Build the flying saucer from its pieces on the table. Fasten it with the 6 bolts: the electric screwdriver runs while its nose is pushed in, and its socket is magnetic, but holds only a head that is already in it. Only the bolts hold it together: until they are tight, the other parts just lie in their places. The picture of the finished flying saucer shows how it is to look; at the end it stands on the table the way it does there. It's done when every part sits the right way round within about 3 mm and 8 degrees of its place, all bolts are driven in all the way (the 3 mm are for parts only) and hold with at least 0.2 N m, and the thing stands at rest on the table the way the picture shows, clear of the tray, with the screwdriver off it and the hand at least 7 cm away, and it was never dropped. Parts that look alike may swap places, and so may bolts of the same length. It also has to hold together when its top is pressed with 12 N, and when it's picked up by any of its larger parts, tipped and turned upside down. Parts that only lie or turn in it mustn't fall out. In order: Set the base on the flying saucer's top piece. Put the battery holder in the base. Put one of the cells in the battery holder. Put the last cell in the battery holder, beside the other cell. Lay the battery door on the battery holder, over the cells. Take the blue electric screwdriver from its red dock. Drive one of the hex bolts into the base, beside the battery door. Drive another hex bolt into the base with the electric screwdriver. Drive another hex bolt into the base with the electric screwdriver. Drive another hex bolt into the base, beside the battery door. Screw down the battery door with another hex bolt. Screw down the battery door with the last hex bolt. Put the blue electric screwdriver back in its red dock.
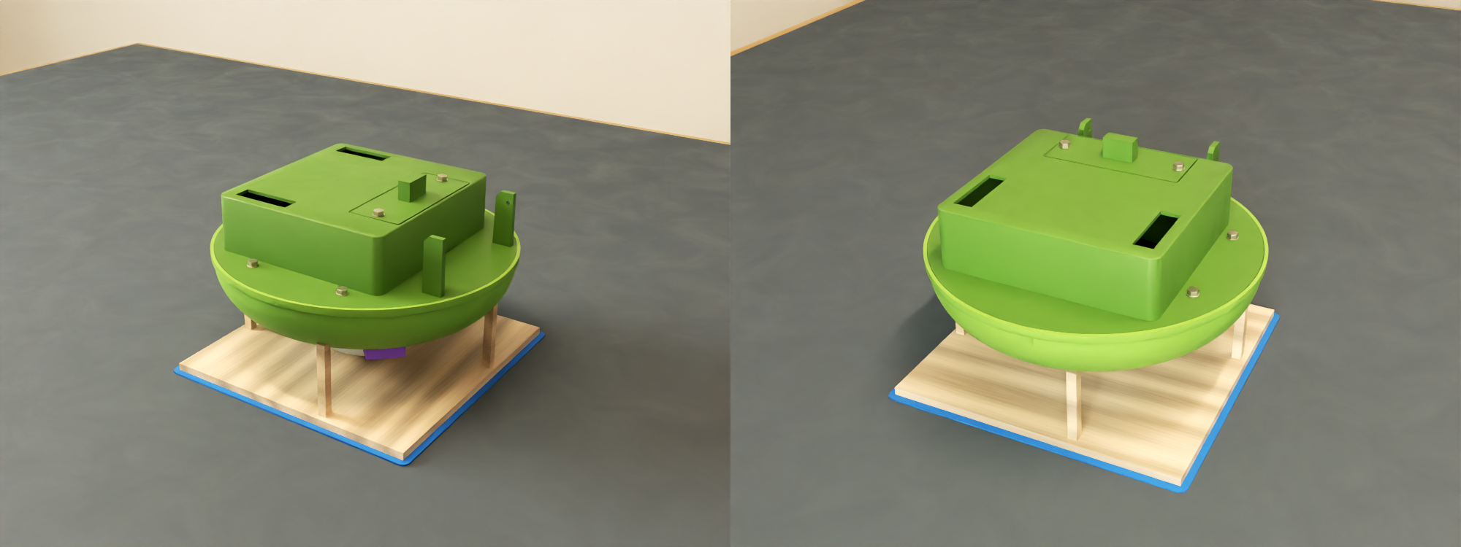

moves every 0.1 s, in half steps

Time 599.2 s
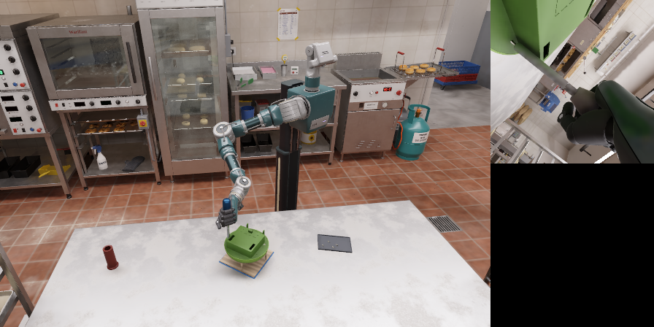C530 R459716505414510450552516416000t536563603i520536570m505534570r491530565l479529564e466671623

R499498498
R500498497
R503498497
R504496499
R504498502
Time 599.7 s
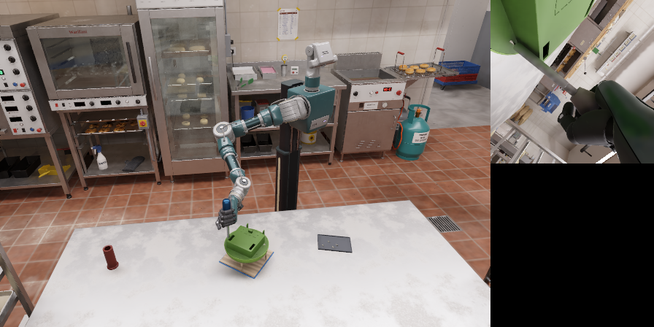C530 R459716505414511450552516416000t535563603i519536570m505534570r491530565l479529564e466671622

R504498505m500512489
hold
R501498504r498514489
R497498503l499510484
hold
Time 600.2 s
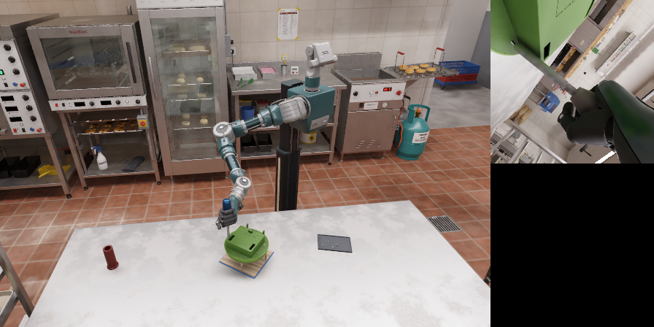C530 R459716505414511449552516416000t535563603i520536570m506534570r491530565l479529564e466671623

R499498498
R500498497
R503498497i501510485l500510484
hold
R503496503m500513490
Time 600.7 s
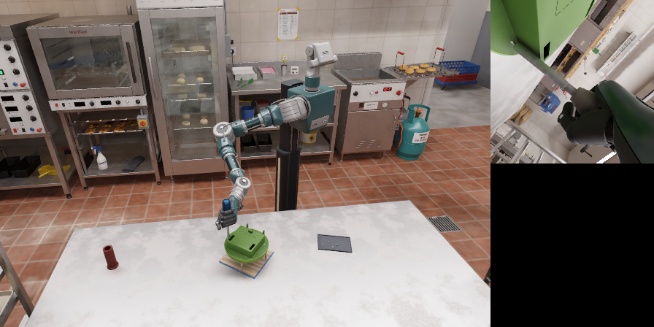C530 R459716505414511450552516416000t535563603i520536570m506534569r491530565l478529564e466671622

hold
hold
hold
hold
hold
R503500503
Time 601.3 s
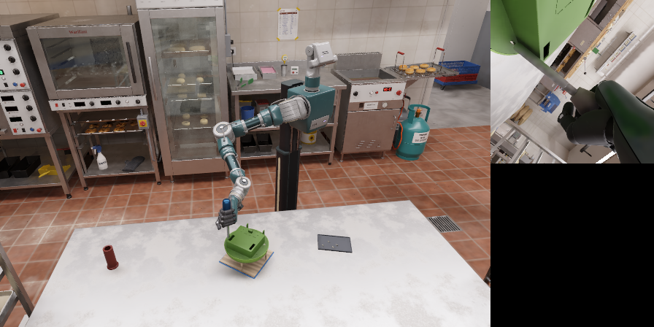C530 R459716505414511450552516416000t535563603i520536570m506534570r491530565l478529564e466671622

R503504503
R501508502
R501508502
R501510502
Rl501510484
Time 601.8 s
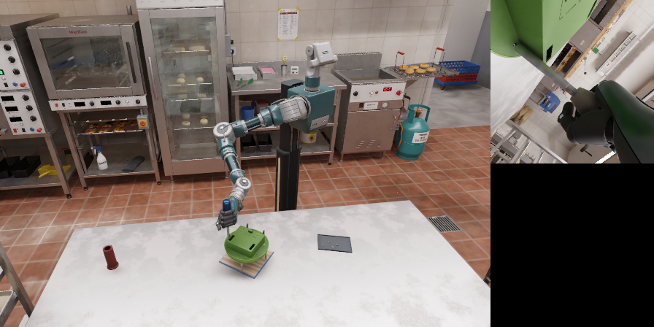C530 R459718505414511450552516416000t535563603i520536570m506534570r491530565l478529564e466672622

R501506502
R501506502
Rm499512490
R501506502l500510484
R501506502i502510485
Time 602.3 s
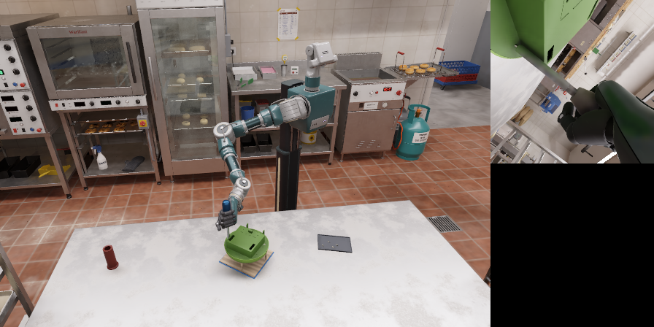C530 R459718505414512450552516416000t535563603i520536570m505534570r491530565l479529564e466672622

hold
R501506502
hold
R501508502
hold
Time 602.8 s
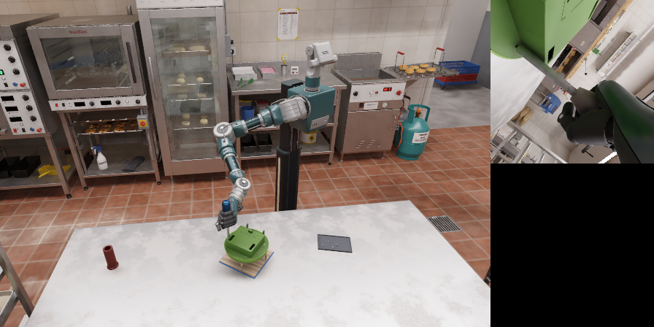C530 R458718505415512449552516416000t536563603i520536570m505534570r491530565l479529564e466672621

Ri501510485
hold
hold
hold
hold
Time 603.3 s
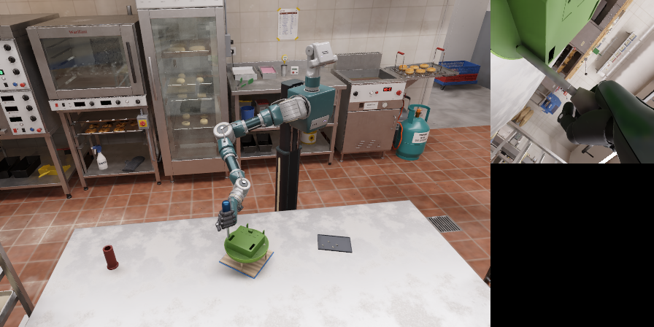C530 R458718505415512449552516416000t535563603i520536570m505534570r491530565l479529564e466672621

hold
Rm500513490
hold
R501508502
hold
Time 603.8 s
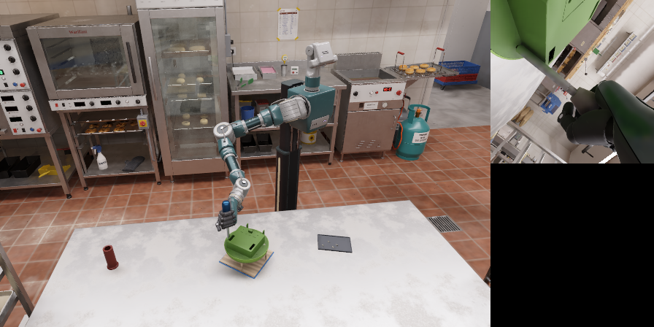C530 R458719505415512449552516416000t535563603i520536570m505534570r491530565l479529564e467672621

R503506503
hold
hold
R501506502
hold
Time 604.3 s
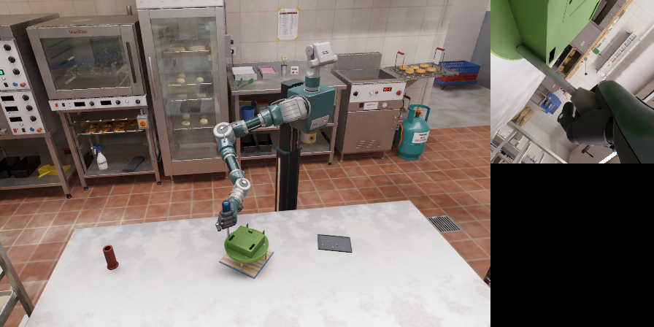C530 R458719505415512449552516416000t535563603i520536570m505534570r491530565l479529564e467672621

hold
hold
hold
Rm500512490
R503508503
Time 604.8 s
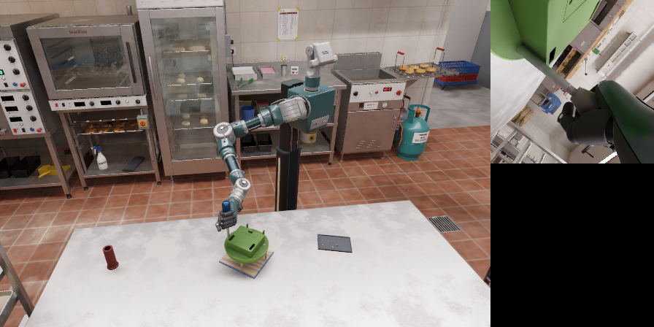C530 R458719505415512449552516416000t535563603i520536570m505534570r491530565l479529564e467672621

hold
hold
hold
hold
hold
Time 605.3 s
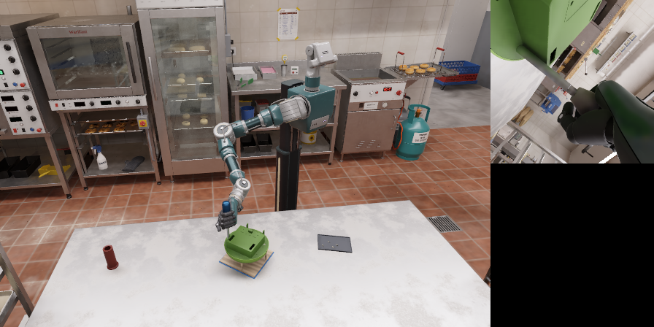C530 R459719505415512449552516416000t535563603i520536570m506534570r491530565l479529564e467672621

Rl499510484
R501508502
hold
Ri501510485l500510484
hold
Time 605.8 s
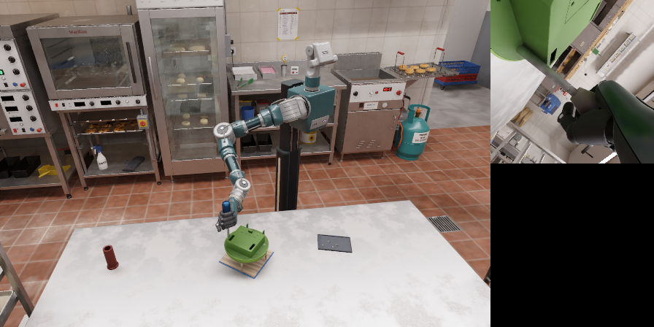C530 R459719505415512449552515416000t535563603i520536570m505534570r491530566l478529564e467672621

hold
Rr499513488
hold
hold
hold
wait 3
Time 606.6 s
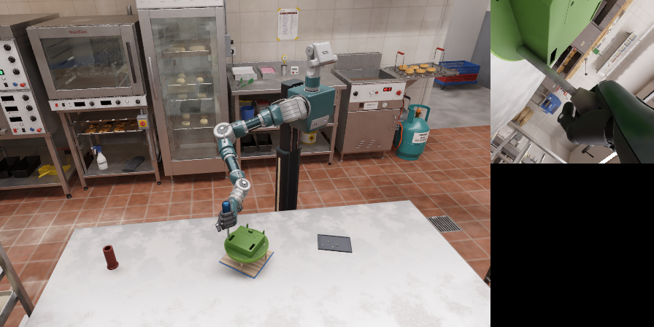C530 R458719505415512449552516416000t535563603i520536570m505534570r491530565l478529564e467672621

Rl501510483e495424447
hold
R504504502
R503496503
R504492505
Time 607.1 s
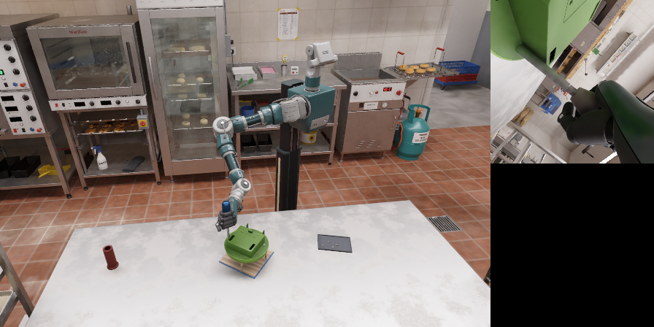C530 R458719505415512449552516416000t535563603i520536570m506534570r491530565l479529564e466662616

R504490505
R503490503
R505488503
R506480508r498514489
R506478511l500510484
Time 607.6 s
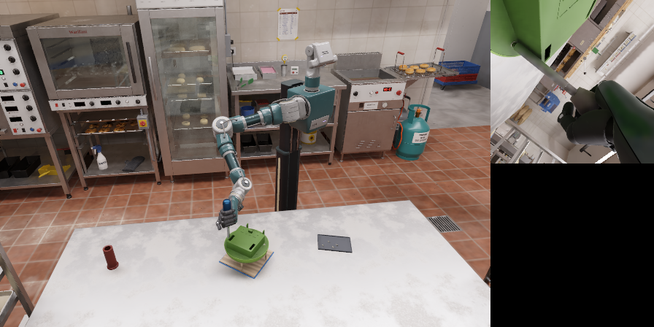C530 R459717505414511449552516416000t535563603i520536570m506534570r491530565l479529564e465661617

hold
R503496503
hold
Ri500510486
hold
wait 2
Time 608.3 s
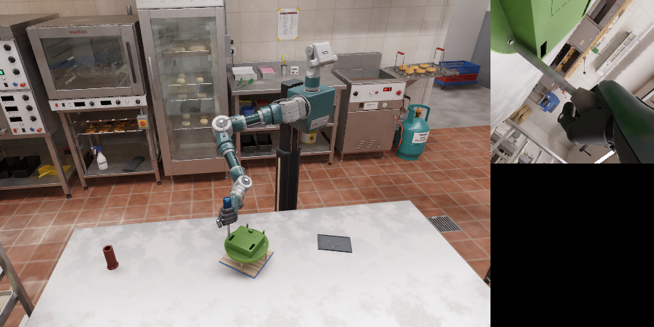C530 R459715506414510450552516416000t536563603i520536570m505534570r491530565l479529564e465661618

hold
Ri501510486
hold
hold
hold
hold
Rl499510484
hold
hold
Rl500510484
hold
hold
hold
hold
Ri501510485
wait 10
Rl501510484
hold
hold
hold
hold
hold
Rl500510484
hold
hold
hold
hold
hold
hold
hold
Rm499512489
Ri502509485
hold
hold
hold
hold
Rm500512490
hold
Ri501510485l499510484
Re502520509
Re503546523
Rl500510484e507566533
Re512574534
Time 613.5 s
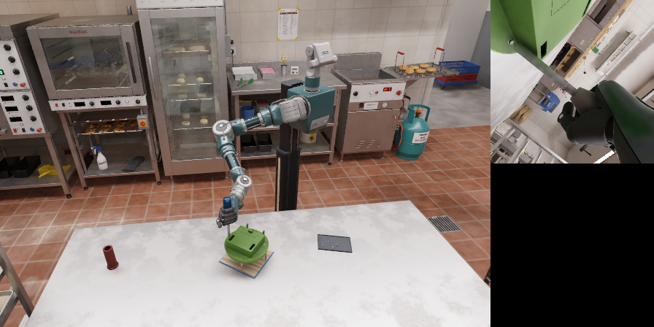C530 R459715506414510450551516416000t536563603i520536570m505534570r491530565l478529564e466669622

Re518574532
Re524574529
Re529574525
Re532572520
Ri501510485e534568516
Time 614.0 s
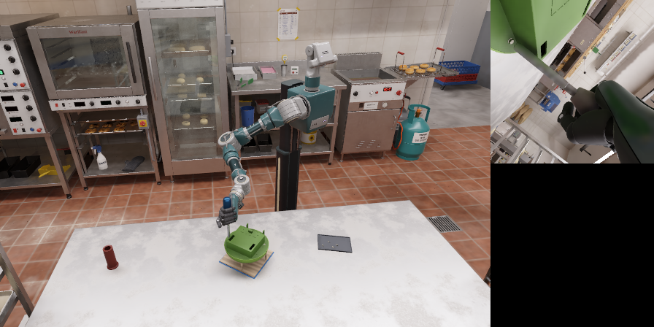C530 R459715506414510450551516416000t536563603i520536570m505534570r491530565l478529564e472688630

Re539564512
Re540562508
Re542558504
hold
Re513514497
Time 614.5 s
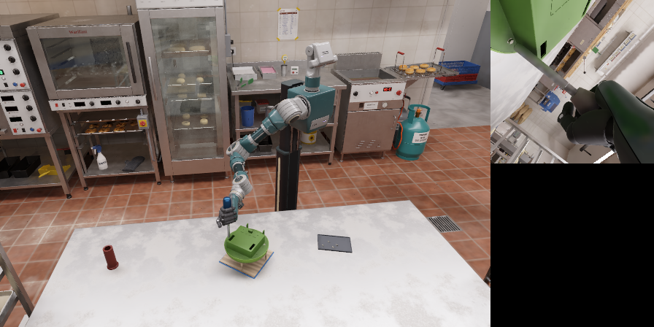C530 R459715506414510450551516416000t536563603i520536570m505534570r491530565l478529564e482703633

hold
Ri500510485
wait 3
Rm500513490l501510484
Re489486496
Re475470495
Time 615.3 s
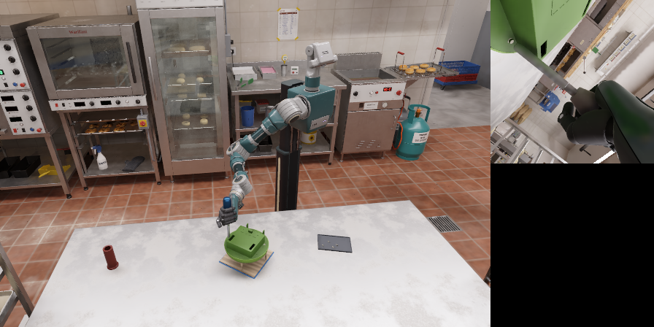C530 R459715506414510450551516416000t535563603i519536570m506534570r491530565l479529564e482704633

Re465456492
Rl500510484e464450491
Ri501509485e471456490
hold
hold
